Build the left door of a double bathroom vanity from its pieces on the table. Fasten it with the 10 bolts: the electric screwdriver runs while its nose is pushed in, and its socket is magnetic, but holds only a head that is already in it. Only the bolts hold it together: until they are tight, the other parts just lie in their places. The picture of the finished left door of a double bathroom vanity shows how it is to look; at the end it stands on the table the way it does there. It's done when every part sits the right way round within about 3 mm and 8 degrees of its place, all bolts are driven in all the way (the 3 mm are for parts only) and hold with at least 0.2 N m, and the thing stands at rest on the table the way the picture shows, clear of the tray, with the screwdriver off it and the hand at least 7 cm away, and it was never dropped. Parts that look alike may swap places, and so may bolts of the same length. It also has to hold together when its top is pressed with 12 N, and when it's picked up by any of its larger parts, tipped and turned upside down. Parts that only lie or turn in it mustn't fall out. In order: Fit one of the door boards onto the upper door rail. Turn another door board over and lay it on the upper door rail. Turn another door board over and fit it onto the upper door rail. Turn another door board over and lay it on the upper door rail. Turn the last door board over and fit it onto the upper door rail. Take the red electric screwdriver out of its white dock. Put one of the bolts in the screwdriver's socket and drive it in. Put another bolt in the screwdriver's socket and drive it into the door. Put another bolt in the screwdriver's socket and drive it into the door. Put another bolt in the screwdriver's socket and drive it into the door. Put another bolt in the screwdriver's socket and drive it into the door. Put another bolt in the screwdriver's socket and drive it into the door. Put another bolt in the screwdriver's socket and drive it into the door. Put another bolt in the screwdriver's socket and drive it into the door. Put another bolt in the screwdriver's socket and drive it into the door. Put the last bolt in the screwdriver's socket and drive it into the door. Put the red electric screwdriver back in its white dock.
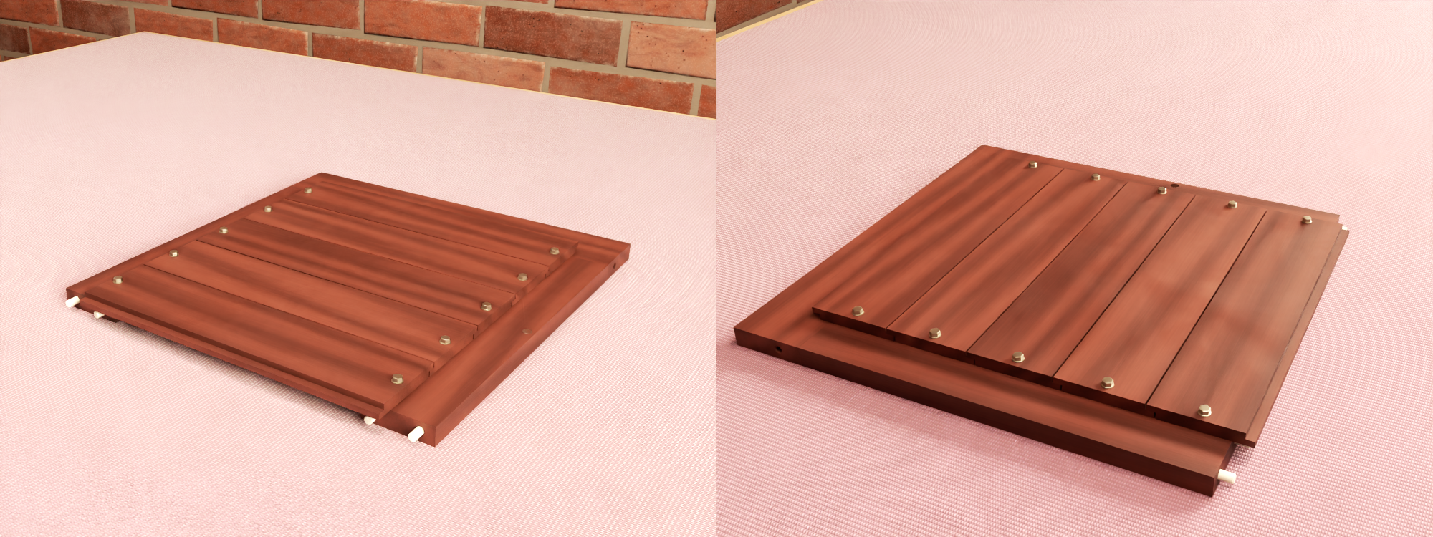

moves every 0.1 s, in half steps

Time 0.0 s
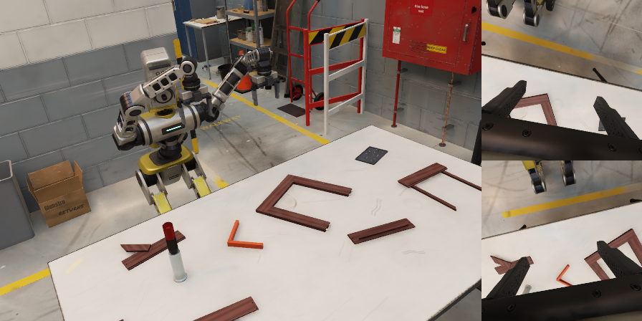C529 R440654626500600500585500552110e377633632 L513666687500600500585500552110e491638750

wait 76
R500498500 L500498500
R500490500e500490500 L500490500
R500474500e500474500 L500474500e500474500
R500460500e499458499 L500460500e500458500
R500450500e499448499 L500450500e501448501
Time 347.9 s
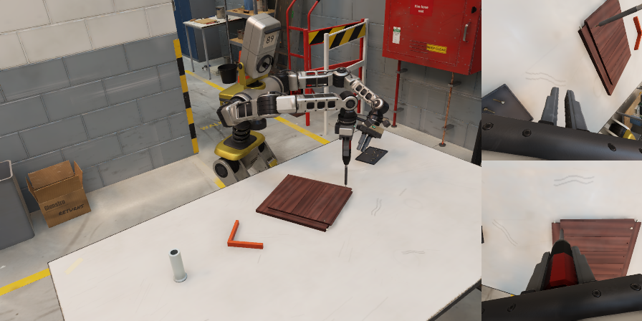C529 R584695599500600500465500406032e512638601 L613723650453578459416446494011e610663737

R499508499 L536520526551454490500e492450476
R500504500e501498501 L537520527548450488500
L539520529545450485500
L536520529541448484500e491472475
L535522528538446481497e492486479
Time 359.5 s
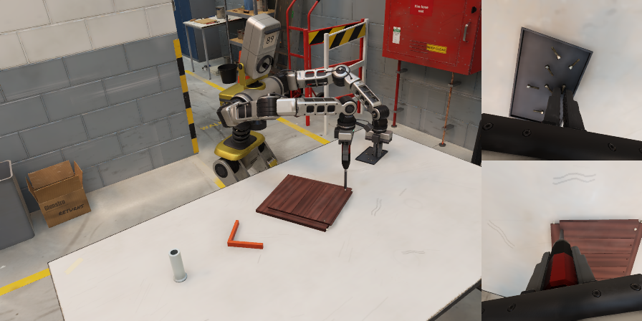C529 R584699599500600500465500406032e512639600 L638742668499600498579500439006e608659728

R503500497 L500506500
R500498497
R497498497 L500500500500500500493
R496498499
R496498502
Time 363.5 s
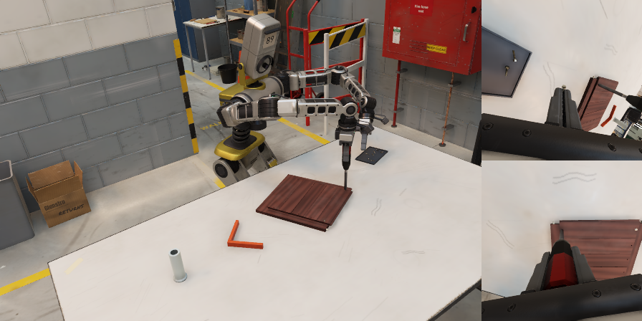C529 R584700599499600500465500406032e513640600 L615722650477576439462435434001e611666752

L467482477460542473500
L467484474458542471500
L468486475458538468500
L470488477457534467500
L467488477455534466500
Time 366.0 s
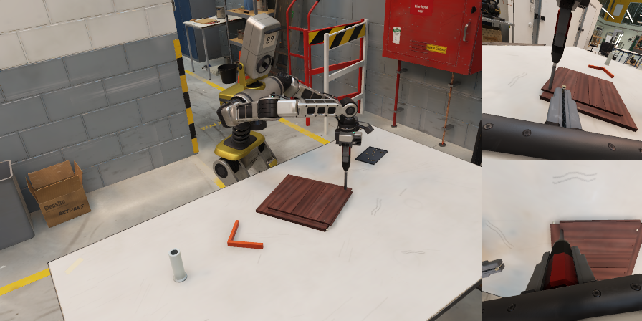C529 R584701599500600500465500406032e513640600 L592713634464514408407500537001e598705755

hold
hold
hold
hold
hold
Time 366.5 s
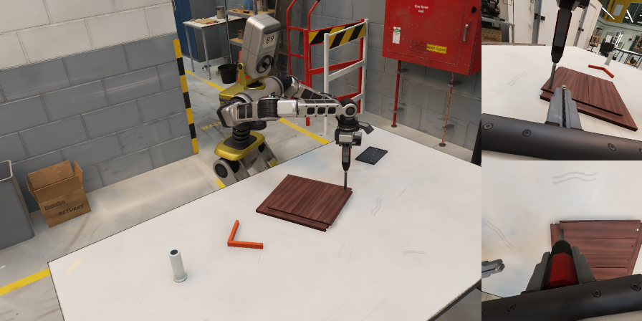C529 R584701599500600500465500406032e513640600 L592713634464514408407500537001e598706756

R499510499
hold
R500510500
hold
hold
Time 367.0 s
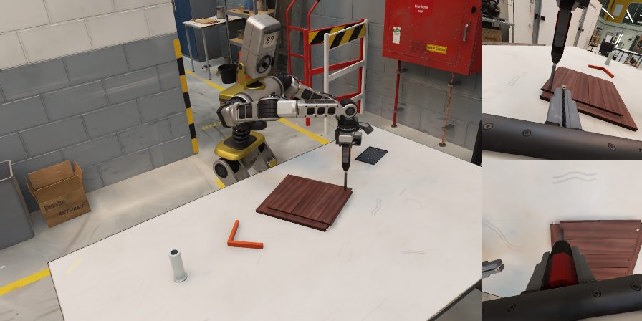C529 R584701599500600500465500406032e512641600 L592713634464514408407500537001e598706756

R500510500
hold
hold
R501510499
hold
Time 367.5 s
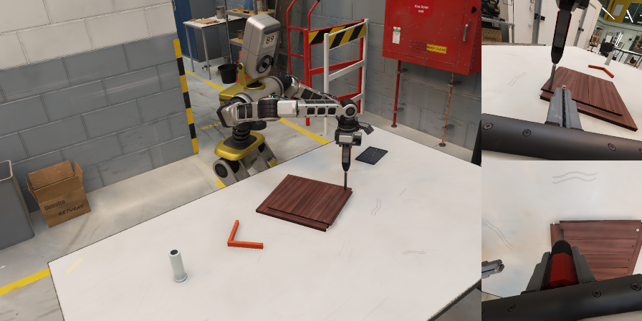C529 R584702599499600500465500406032e513641600 L592713634464514408407500537001e598706756

R500510500
hold
hold
R501510499
hold
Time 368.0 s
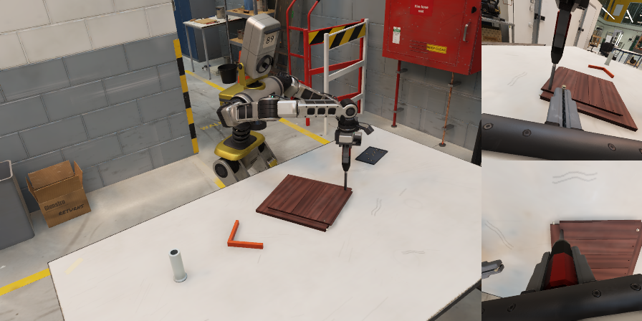C529 R584702599499600500465500406032e513641600 L592713634464514408407500537001e598706756

R500510500
hold
hold
hold
hold
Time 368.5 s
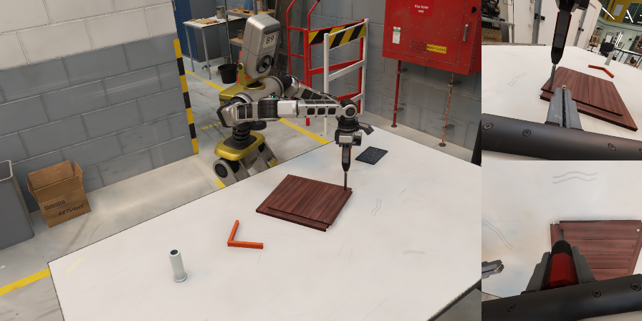C529 R584702599500600500465500406032e513641600 L592713634464514408407500537001e598706756

hold
R500510500
hold
hold
hold
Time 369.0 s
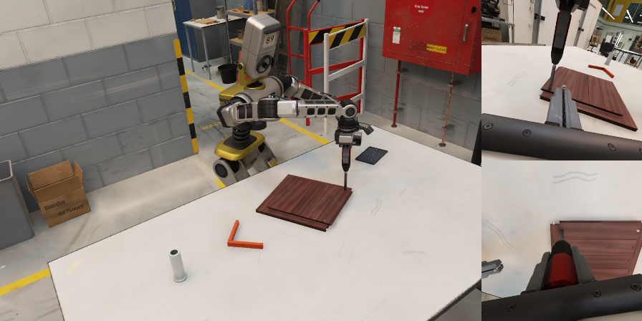C529 R584702599500600500466500406032e513641600 L592713634464514408407500537001e598706756

hold
hold
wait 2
R500504500
R500496500
R500496500
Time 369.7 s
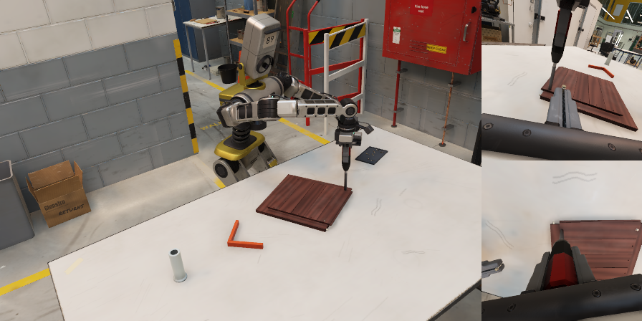C529 R584701599500600500465500406032e512640600 L592713634464514408407500537001e598706756

hold
hold
hold
hold
hold
R500500500500498500500
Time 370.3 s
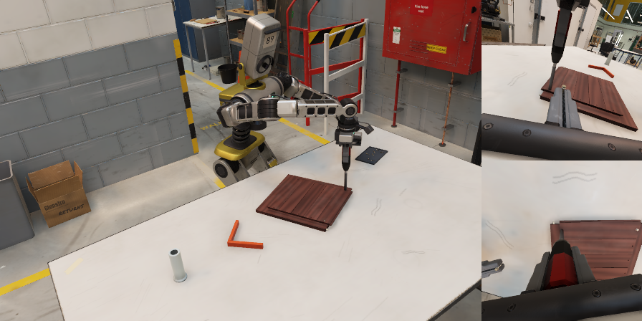C529 R584701599500600500465500406032e512640600 L592713634464514408407500537001e598706756

R500500500500492500500
R500498500500492500500
R500494500500496500500
R500490500
R500488500
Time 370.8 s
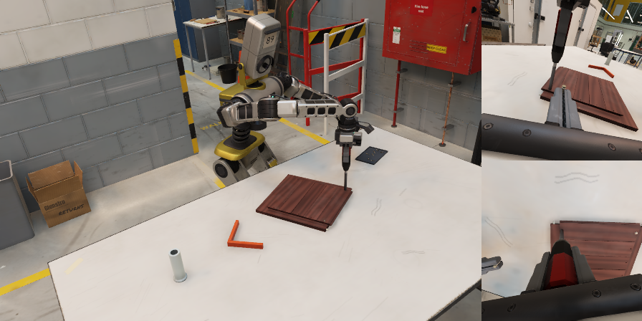C529 R584701599499600500469500405032e512641600 L592714634464515408407500537001e598706756

hold
hold
hold
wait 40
R500496500
R500490500
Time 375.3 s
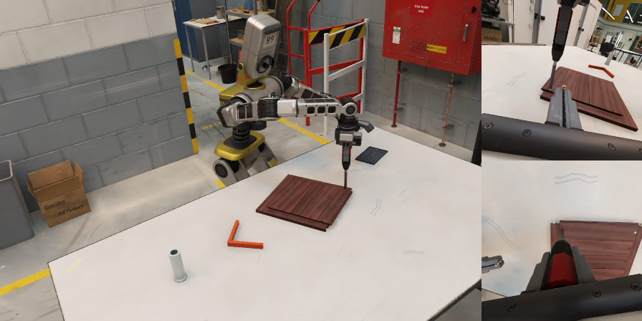C529 R584700599499600500469500405032e512640600 L592713634464515408407500537001e598706756

R502480504
R502466510
R503454517
R506438531e505466521
R509428545500502500500
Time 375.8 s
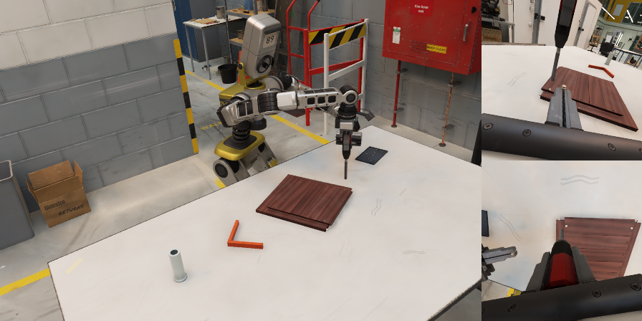C529 R585688604500600500469500405032e513635603 L592713634464515408407500537001e598705756

R511422558500504500500
R511424563500504500500
R511428566500504500500
R514438566
R516454565500502500500
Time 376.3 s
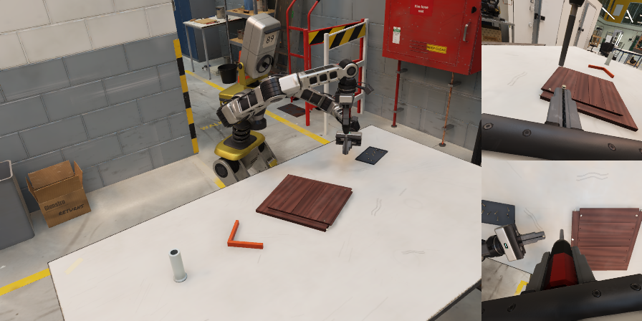C529 R589669621500600500466500406032e518627613 L592713634464515408407500537001e598705756

R516472562
R513494556
R510508548
R508514535
R503514523
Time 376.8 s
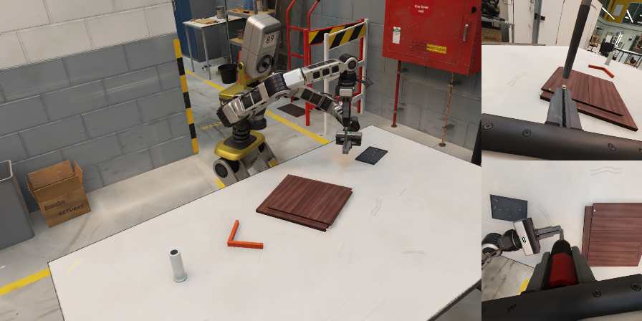C529 R592670634499600500465500406032e522625620 L592713634464514408407500537001e598705756

R502510510
R499504501 L500498500
R499502499
hold
R500498500
hold
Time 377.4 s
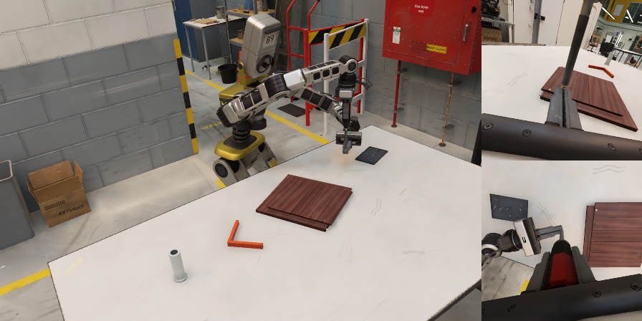C529 R592671635500600500466500406032e522626620 L592713634464515408407500537001e598705756

hold
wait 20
R501502499
R500504497
R499504499
R496500502
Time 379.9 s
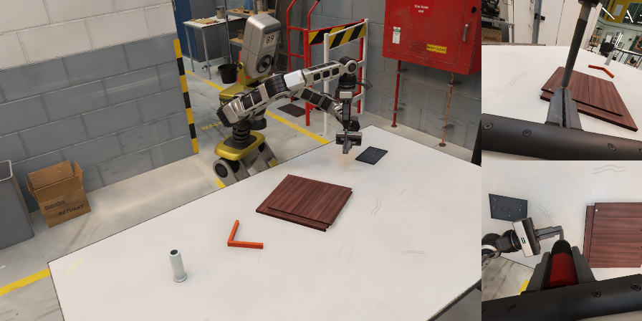C529 R592672634499600500466500406032e522626619 L592713634464515408407500537001e598705756

R497498503
R500498503
R503500503
R503500500
R501500499
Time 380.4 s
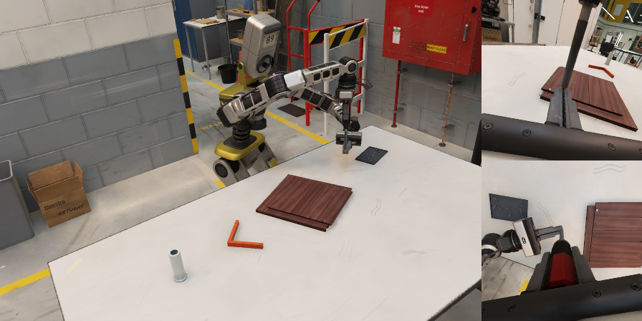C529 R592673635499600500466500406032e523626619 L592713634464515408407500537001e598705756

R499502499
R499506499
R499508499
R500510500 L500496500497500500500
R500512503
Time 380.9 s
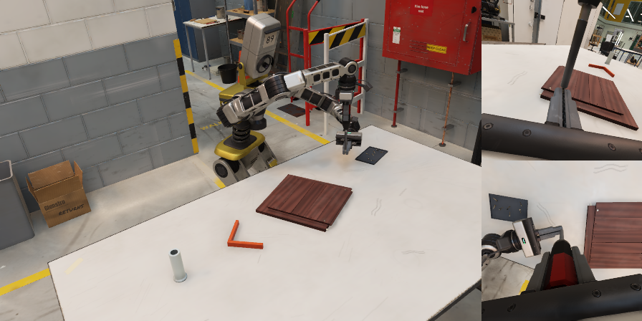C529 R592674635500600501465501406032e522627619 L592714634464515408407500537001e598705756

R500512503
R500512500
R500512500500500500500
R500510503
hold
